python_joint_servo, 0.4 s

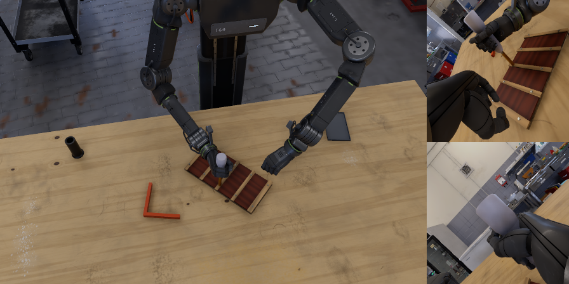R joints 5 21 -35 81 40 24 69, 539 -85 171, 52 85 6, 84 -53 13, 0, tips 30 55 85, 16 30 59, 5 29 59, -7 25 55, -18 24 54. L joints 81 26 -121 78 -58 23 132, 529 51 126, 0 0 -100, -26 97 0, 4, tips 15 -27 90, 15 -52 92, 5 -36 62, -9 -34 56, -18 -33 50. Torso joints 829. Base. Camera 1076 -270 1200, -54 11 -84, 18 98 1
right.servo_j([0.096, 0.375, -0.603, 1.415, 0.694, 0.425, 1.200])
right.gripper.move(0.000)
right.move_thumb(0.030, 0.055, 0.085)
right.move_index(0.016, 0.030, 0.059)
right.move_middle(0.005, 0.029, 0.059)
right.move_ring(-0.007, 0.025, 0.055)
right.move_little(-0.018, 0.024, 0.054)
left.servo_j([1.422, 0.455, -2.108, 1.357, -1.011, 0.400, 2.311])
left.gripper.move(0.004)
left.move_thumb(0.015, -0.027, 0.090)
left.move_index(0.015, -0.052, 0.092)
left.move_middle(0.005, -0.036, 0.062)
left.move_ring(-0.009, -0.034, 0.056)
left.move_little(-0.018, -0.033, 0.050)
torso.move(0.829)
base.move(0.000, 0.000, 0.000)

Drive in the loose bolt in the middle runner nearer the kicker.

right.servo_j([0.102, 0.379, -0.614, 1.397, 0.692, 0.442, 1.213])
right.move_thumb(0.029, 0.059, 0.083)
right.move_index(0.018, 0.039, 0.046)
right.move_middle(0.005, 0.039, 0.047)
right.move_ring(-0.008, 0.037, 0.042)
right.move_little(-0.018, 0.033, 0.038)
left.servo_j([1.421, 0.453, -2.107, 1.354, -1.010, 0.403, 2.311])
left.gripper.move(0.005)
